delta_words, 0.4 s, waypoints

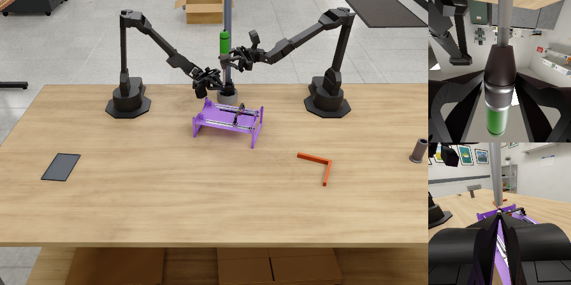R 27 790 1346, 73 10 -68, -68 1 -73, 2. L 27 651 1337, -97 -10 -23, 23 0 -97, 36. Camera 956, -1 63 78, 100 1 0

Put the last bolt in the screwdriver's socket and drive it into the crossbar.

R down 1 tipaway 0 close 2 L left 2 down 5 away 1 tipright 1 close 10
